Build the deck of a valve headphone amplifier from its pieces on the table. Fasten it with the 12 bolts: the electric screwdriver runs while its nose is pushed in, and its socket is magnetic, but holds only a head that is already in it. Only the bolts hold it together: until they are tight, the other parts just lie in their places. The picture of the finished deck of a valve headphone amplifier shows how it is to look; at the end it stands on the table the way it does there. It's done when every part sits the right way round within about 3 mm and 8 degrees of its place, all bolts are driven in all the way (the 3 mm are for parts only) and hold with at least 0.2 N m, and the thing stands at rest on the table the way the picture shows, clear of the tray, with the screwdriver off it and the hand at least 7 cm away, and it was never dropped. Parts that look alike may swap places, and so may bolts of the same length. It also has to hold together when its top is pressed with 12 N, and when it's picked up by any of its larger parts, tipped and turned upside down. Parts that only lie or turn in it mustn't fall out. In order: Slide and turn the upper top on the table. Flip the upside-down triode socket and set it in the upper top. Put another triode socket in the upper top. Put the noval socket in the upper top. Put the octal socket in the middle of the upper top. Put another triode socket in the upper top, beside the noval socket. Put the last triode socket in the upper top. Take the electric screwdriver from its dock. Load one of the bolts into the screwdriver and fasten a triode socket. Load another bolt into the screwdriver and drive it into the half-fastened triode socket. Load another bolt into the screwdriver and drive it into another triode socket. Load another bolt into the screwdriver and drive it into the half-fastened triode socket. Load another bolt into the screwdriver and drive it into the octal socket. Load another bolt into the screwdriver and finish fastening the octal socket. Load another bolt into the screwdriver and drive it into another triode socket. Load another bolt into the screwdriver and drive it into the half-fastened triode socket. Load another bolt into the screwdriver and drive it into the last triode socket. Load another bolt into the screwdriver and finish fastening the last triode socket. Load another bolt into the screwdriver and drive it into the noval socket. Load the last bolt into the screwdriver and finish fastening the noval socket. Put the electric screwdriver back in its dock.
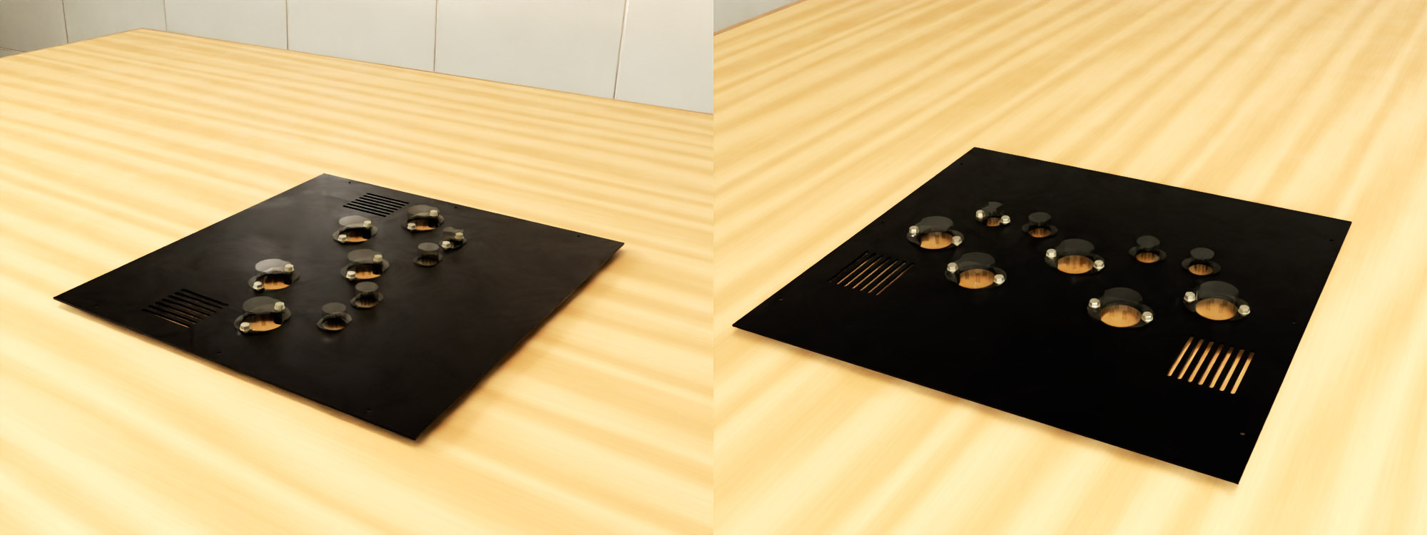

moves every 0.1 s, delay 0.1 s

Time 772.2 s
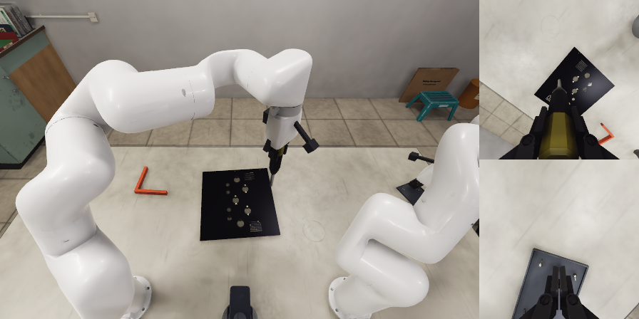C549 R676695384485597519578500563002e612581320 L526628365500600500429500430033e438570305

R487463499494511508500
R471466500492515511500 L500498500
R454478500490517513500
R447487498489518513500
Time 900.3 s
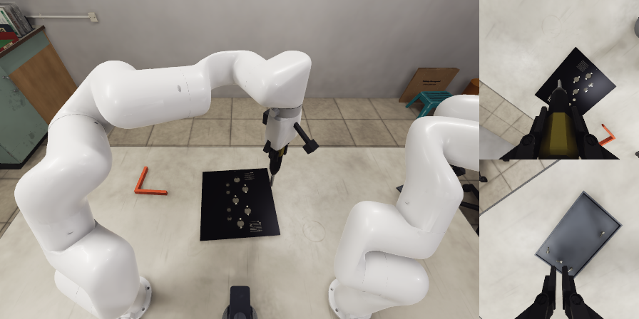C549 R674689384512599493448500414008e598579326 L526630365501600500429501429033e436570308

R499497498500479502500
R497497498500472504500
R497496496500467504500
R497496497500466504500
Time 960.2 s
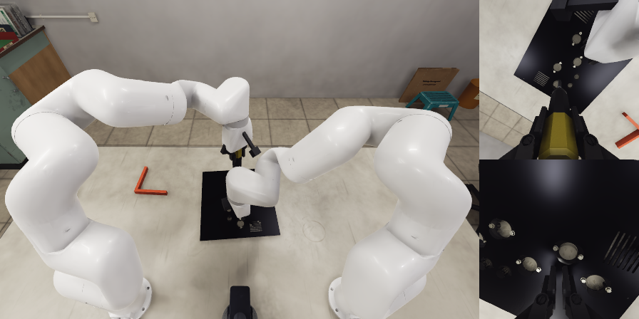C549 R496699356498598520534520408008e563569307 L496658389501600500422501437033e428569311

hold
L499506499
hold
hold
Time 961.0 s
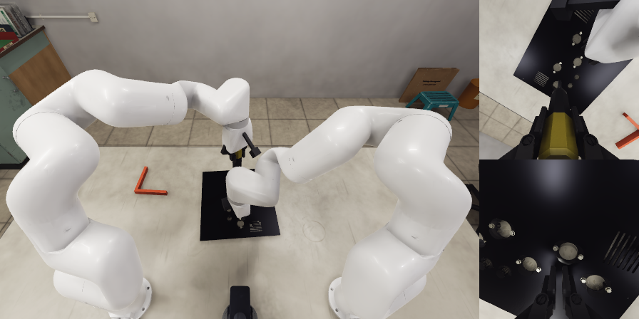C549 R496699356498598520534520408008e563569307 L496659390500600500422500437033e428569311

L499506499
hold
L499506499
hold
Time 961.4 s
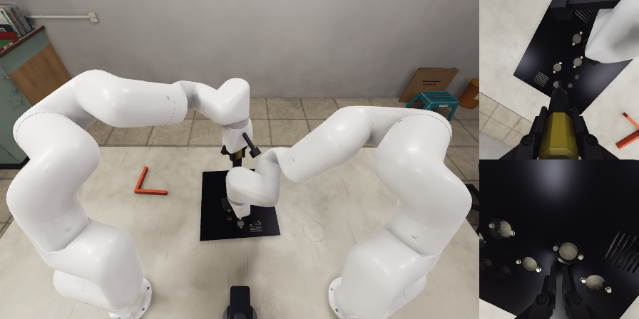C549 R496699356498598520534520408008e563569307 L496659389501600500422501437033e428569311

L499507499
hold
hold
hold
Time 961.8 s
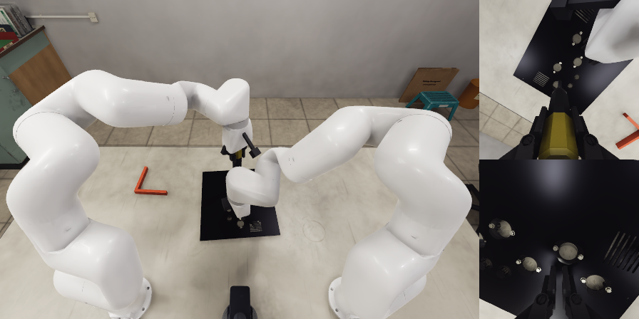C549 R496699356498598520534520408008e563569307 L496659389501600500422501437033e428569311

hold
hold
hold
L500507499
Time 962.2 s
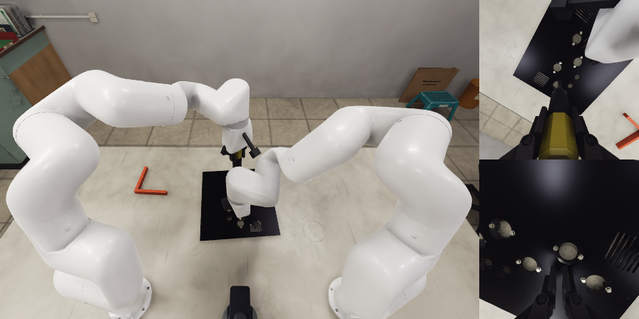C549 R496699356498598520534520408008e563569307 L496659389501600500422501437033e428569311

hold
hold
L499507499
hold
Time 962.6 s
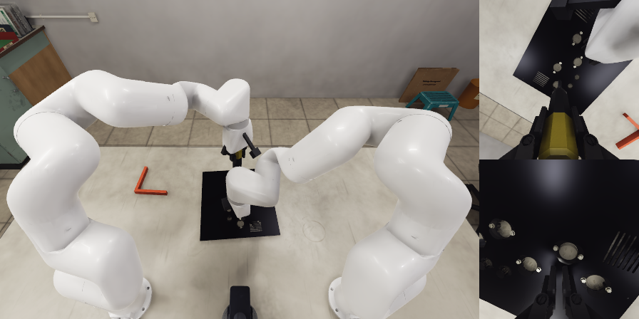C549 R496699356498598520534520408008e563569307 L496659389500600500422500437033e428569311

hold
hold
hold
hold
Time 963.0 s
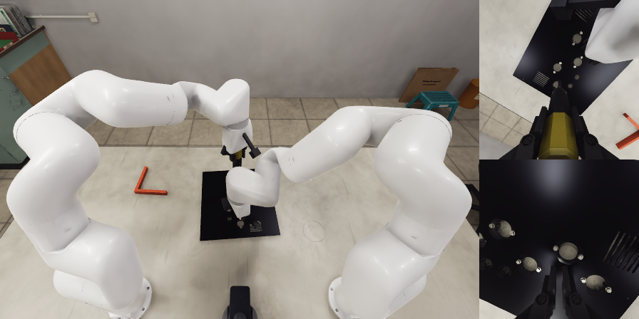C549 R496699356498598520534520408008e563569307 L496660389501600500422501437033e428569311

hold
L499507499
hold
hold
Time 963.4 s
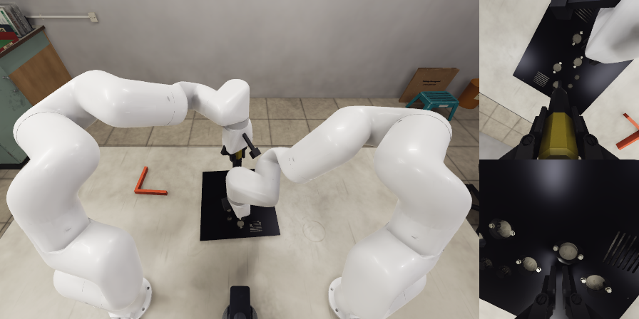C549 R496699356498598520534520408008e563569307 L496660389501600500422501437033e428569311

hold
L500507499
hold
hold
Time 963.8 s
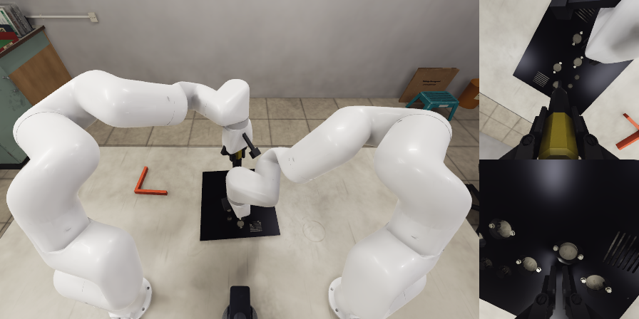C549 R496699356498598520534520408008e563569307 L496660389501600500422501437033e428569311

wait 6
Le508499493
L499506499
L499502499
L499499499
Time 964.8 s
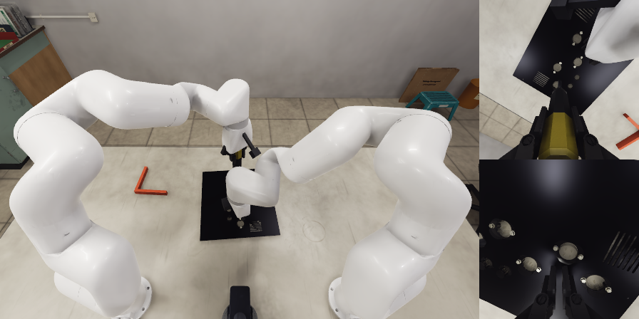C549 R496699356498598520534520408008e563569307 L496660389501600500422501437033e430569310

L499496500
L499496500
hold
hold
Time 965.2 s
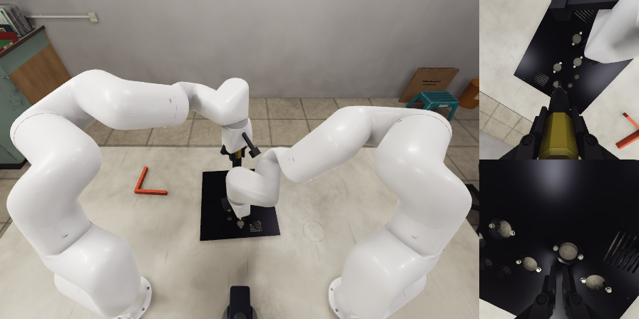C549 R496699356498598520534520408008e563569307 L495659389501600501422501437033e430569309

hold
hold
hold
hold
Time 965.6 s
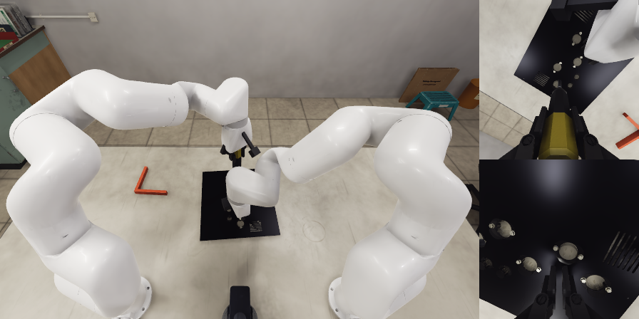C549 R496699356498598520534520408008e563569307 L495658389501600501422501437033e430569309

hold
hold
hold
hold
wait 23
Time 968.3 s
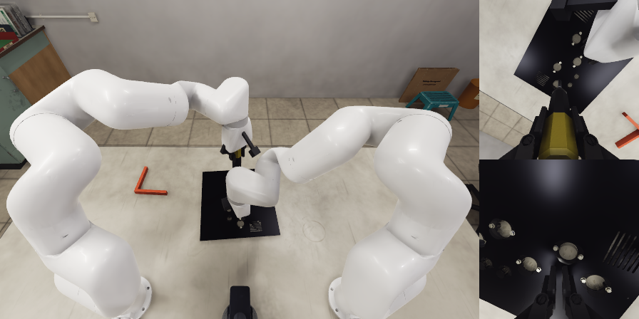C549 R496699356498598520534520408008e563569307 L495658389501600501422501437033e430569309

hold
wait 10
R501504501 L501495500
R502498501 L501489500
R505491501 L503484499
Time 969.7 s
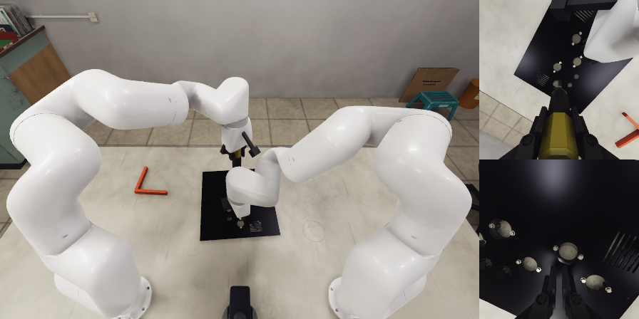C549 R496699356498598520534520408008e563569307 L495658389501600500422501437033e430569309

R509484501501499499500 L505483498
R520479502501497499500 L509482496500499500500
R536479503501496497500 L513480495
R550482506501495497500 L516478494500499500500
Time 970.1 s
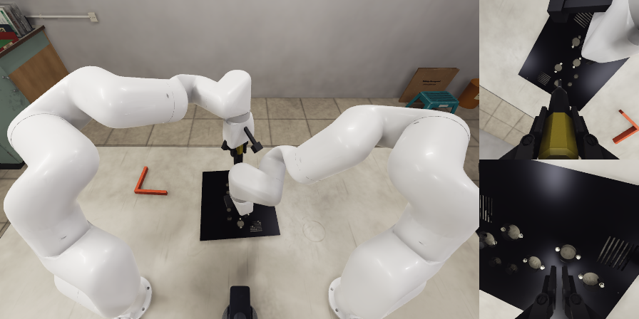C549 R500693356499598521536520409008e567567301 L497652388501600500423501437033e430568307

R556485505500494496500 L517480492500498500500
R558492506499495496500 L515483492
R555494508499496497500 L515485492500498500500
R556497510498496497500 L516486491500498500500
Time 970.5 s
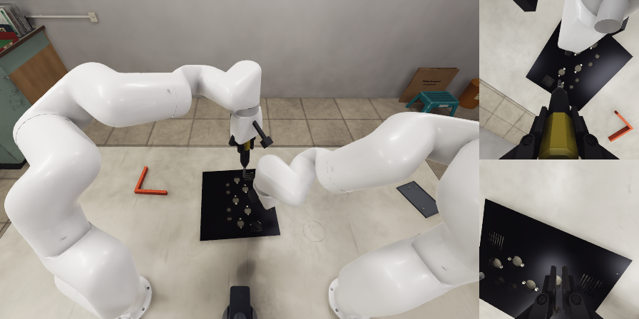C549 R521687358502598522544519412008e574563286 L503644386501600501424501435033e431568307

R556497510498496496500 L515488489
R557499510497496496500 L514490488500498500500
R554502510497497497500 L514490486
R556505511497497497500 L515490485500498500500
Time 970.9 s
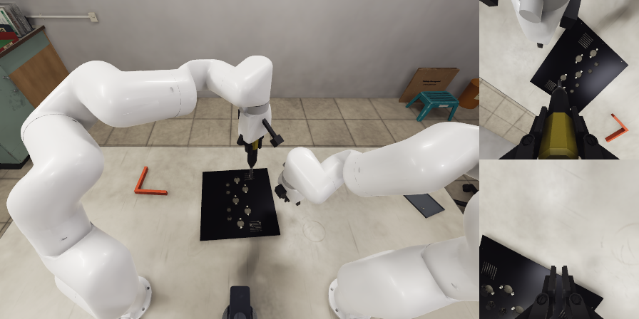C549 R544686362505598519550514415008e579563279 L510639381501600501426501433033e433569307

R554506511497496497500 L516490485500498500500
R555506512497497498500 L518490483
R554505512497497498500 L519490482500499500500
R555504510497497498500 L520488481500498500500
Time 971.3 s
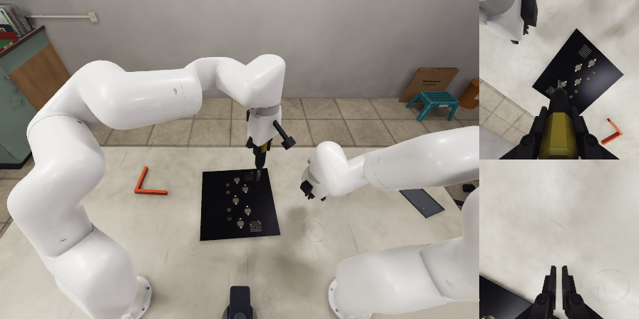C549 R567688367507599515554509417008e581563281 L516636375501600501427501431033e434569306

R558503508497496498500 L520488480
R556501508497496498500 L518489482
R558501508497496498500 L514491486
R555500509498496499500 L508494494
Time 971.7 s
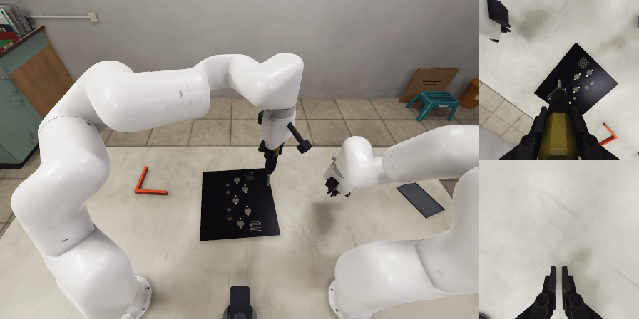C549 R590689371508599511559504419008e582563286 L524631367501600501429501430033e436569305

R554498510499496499500 L503496498
R554496511500495499500
R553497509500495498500
R555496508501495498500 L500499500500499500500
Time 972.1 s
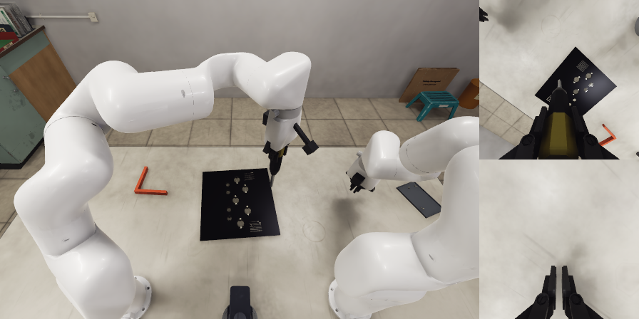C549 R612689375509599509564502423008e585563292 L526630365501600500429501430033e437570305

R554494509501495498500
R558493509501495498500
R556495508501495498500
R558496507502495498500
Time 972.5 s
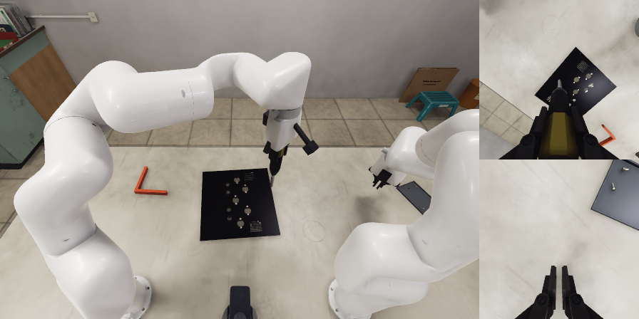C549 R635687378510599511570501428008e588565300 L526630365501600500429501429033e437570305

R559496507502495498500
R557498507502495498500
R554502505502496498500
R543507504502497498500
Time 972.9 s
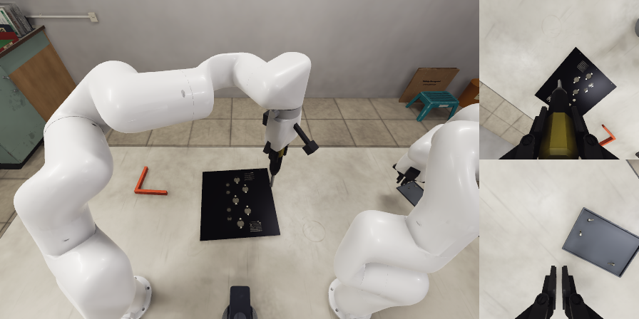C549 R659685381511598514575501433008e594569309 L526630365501600501429501429033e437570305

R529510503501498498500
R514508502501498499500
R505504500
hold
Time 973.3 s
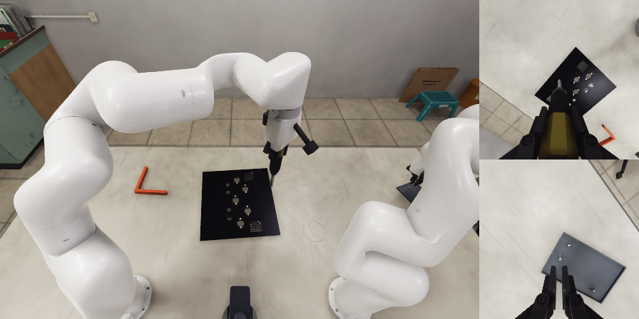C549 R672689382512598515577500436008e600573315 L526630365501600500429501429033e437570305

hold
R500500500
hold
hold
hold
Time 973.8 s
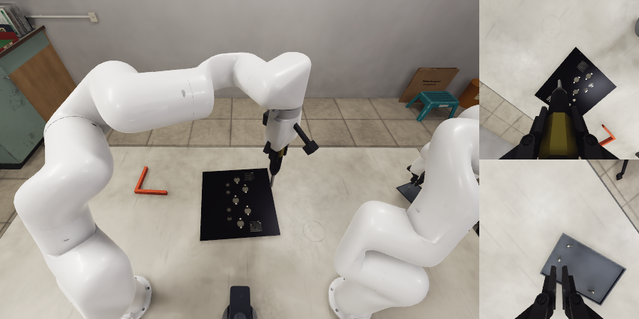C549 R672689382513598516577501436008e600573315 L526630365501600500429501429033e437570305

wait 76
R501502502500500500503
R506507506500502500503e501507512
R509513510500503500492
R510516511500503500500
R509515509500502499500
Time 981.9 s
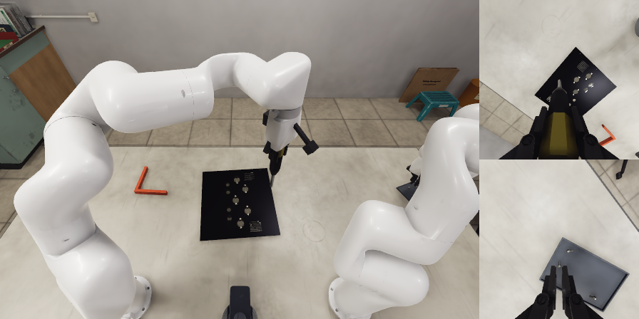C549 R674692384513598516576501435008e601575319 L526630365501600500429501429033e437570305

R505512505
R502509502
R501505500
hold
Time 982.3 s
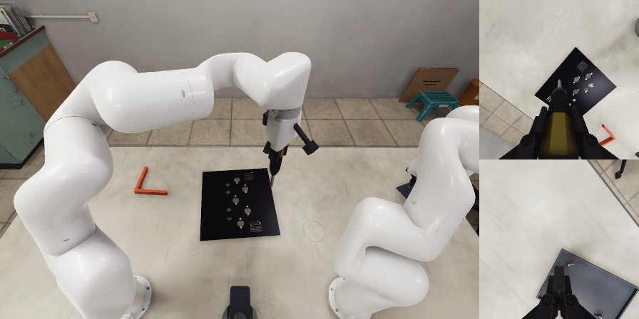C549 R677697387514598515574500433000e603579323 L526630365501600500429501429033e437570305

hold
hold
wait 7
R500502500
R500504500
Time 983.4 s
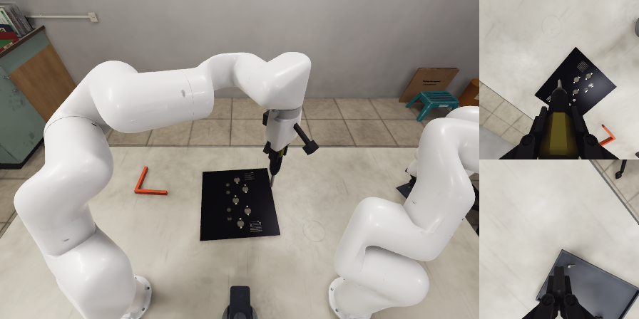C549 R677697387514598516574500433000e603579324 L526630365501600500429501429033e437570305

R499506499
hold
hold
hold
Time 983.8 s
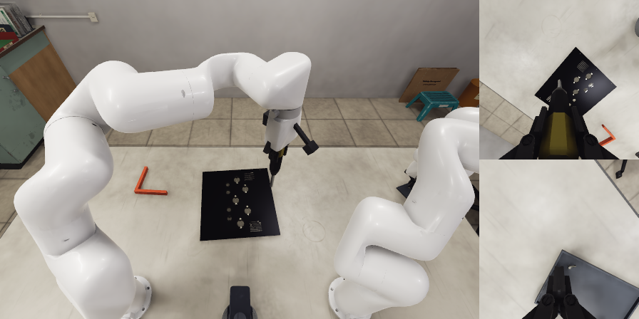C549 R677699387514598516574500433000e604580324 L526630365501600500429501429033e437570305

R500500500
hold
hold
R497500496
R490500489
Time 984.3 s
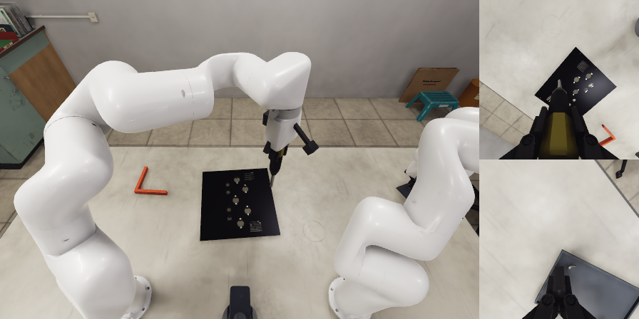C549 R677699387514598516574500433000e604580324 L526630365501600500429501429033e437570305

R487500486
R491500491
R497500496
hold
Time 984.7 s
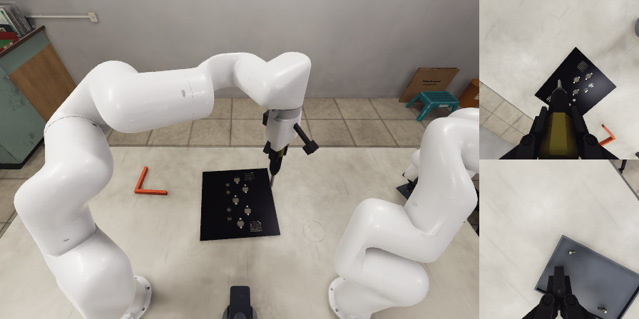C549 R673699383514598516575500433000e602577321 L526630365501600500429501429033e437570305

hold
hold
hold
R500499500500501500500
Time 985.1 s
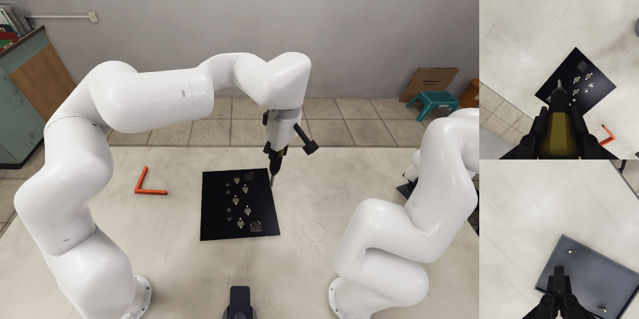C549 R673699382514598516574500433000e602577321 L526630365501600500429501429033e437570305

R501494500
R499488499499504501514
R496481496498509503507
R491480494497513504509
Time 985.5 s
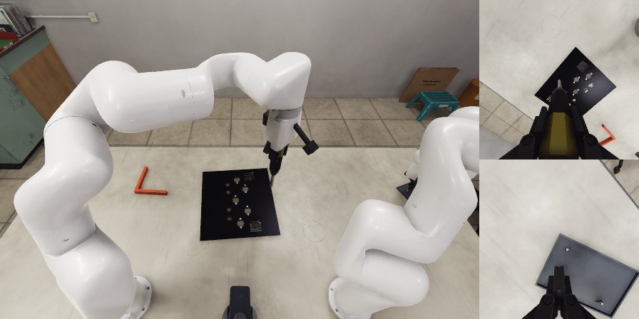C549 R672695382514598514572500430001e601576320 L526630365501600500429501429033e437570305

R493480493497514503500
R493487494497510503500
R496492497
R500497499499502500500
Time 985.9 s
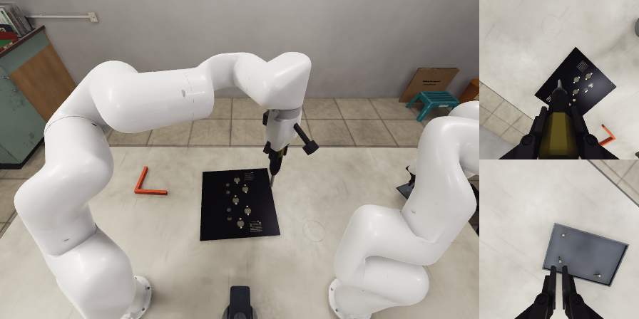C549 R670689379511599509559500419008e596573317 L526630365501600500429501429033e437570305

R499500501
hold
hold
hold
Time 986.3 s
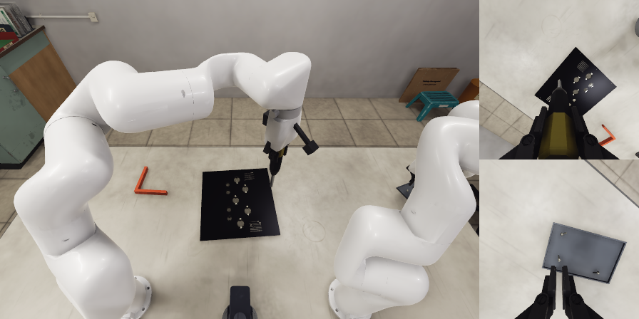C549 R669688379511599508559500419008e596573317 L526630365501600500429501429033e437570305

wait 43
R502504501500499500500
R505510503
R508516505500498501500
R509516507500498500500
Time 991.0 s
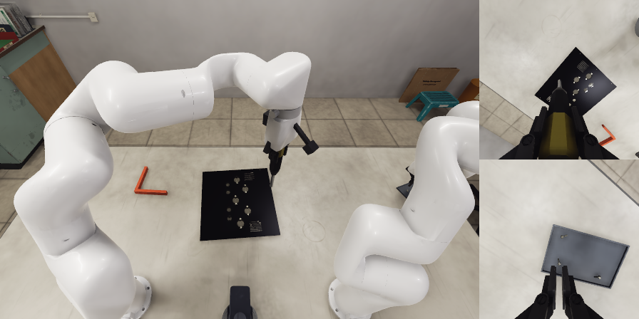C549 R671691380511599508559500420008e597574318 L526630365501600500429501429033e437570305

R507515506500498500500
R503514504
R502511501
R500509500
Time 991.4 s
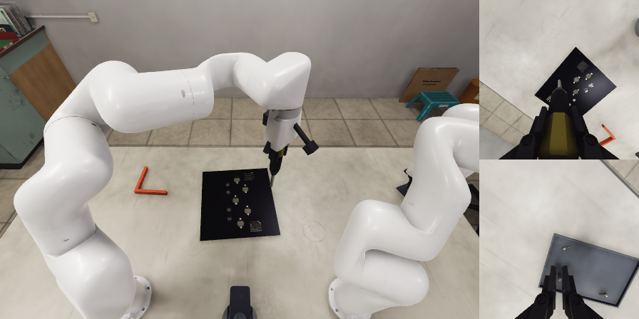C549 R673697382511599508561500421008e600578323 L526630365501600500429501429033e437570305

hold
R500502500
hold
hold
hold
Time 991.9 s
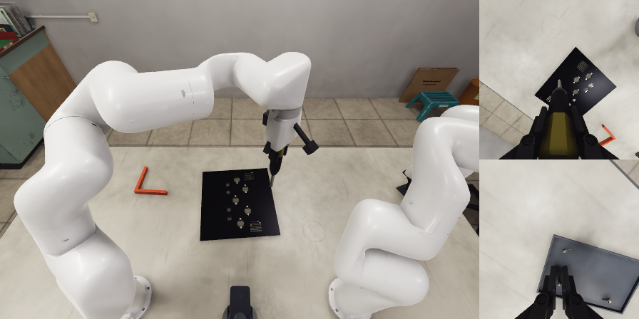C549 R673699382511599508561500421008e601579324 L526630365501600500429501429033e437570305

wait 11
R500501500
R501503500
hold
hold
hold
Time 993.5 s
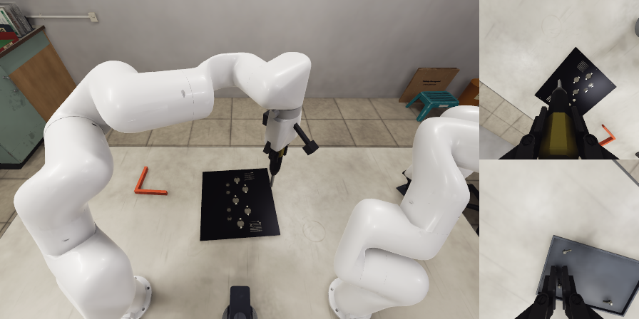C549 R673700382511599508561500421008e601579325 L526630365501600500429501429033e437570305

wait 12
R500500500500500500492
hold
hold
hold
hold
hold
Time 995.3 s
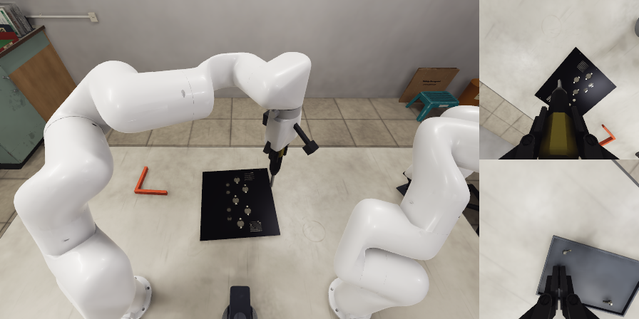C549 R673700382511599508561500421002e601579325 L526630365501600500429501429033e437570305

hold
hold
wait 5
R500495500 L500497500
R499485500 L499493500
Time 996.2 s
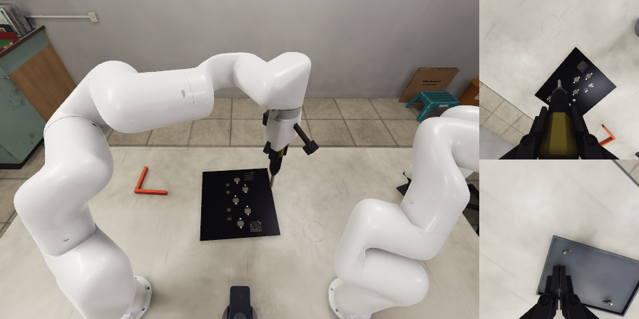C549 R673700382511599508561500421002e601579325 L526630365501600500429501429033e437570305

R500472500500501501500 L499491501
R499462499498501505500 L499493501
R491460498496502509500
R472465499495502512500
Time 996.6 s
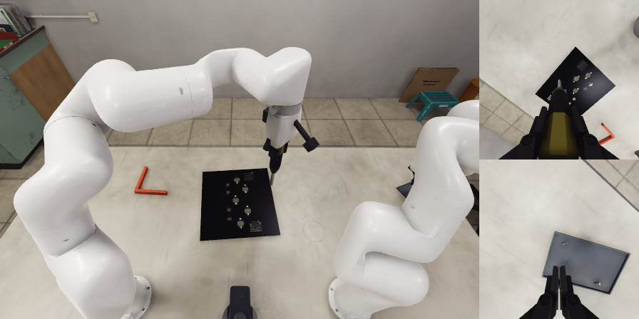C549 R673688382507599507560501420002e599576320 L526628366501600501429501429033e437570305

R453477499494503514500
R443487499494503515500
R439492499494503515500
R438494498494503515500
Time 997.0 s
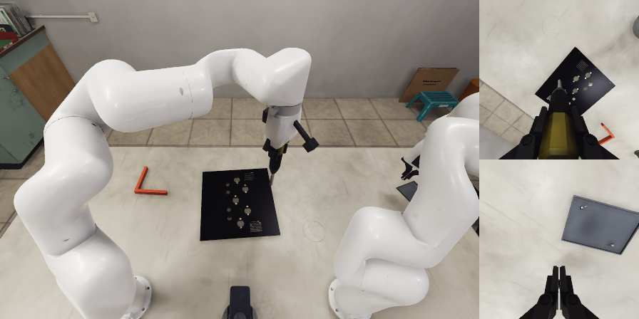C549 R655679382489599500556506417002e595571314 L526628366501600500429501429033e437570305

R438493499493503515500
R440492497493503515500
R441493497493503515500
R442493497493503515500
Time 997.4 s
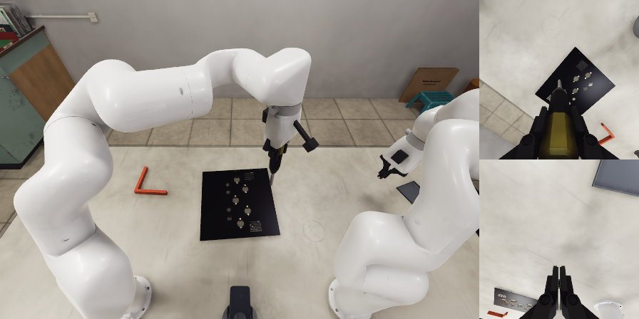C549 R630676380470595493551509414002e592569310 L526628365501600500429501429033e437570305

R442496498493502515500
R443496499493503514500
R440497499492503515500
R440498498492502514500
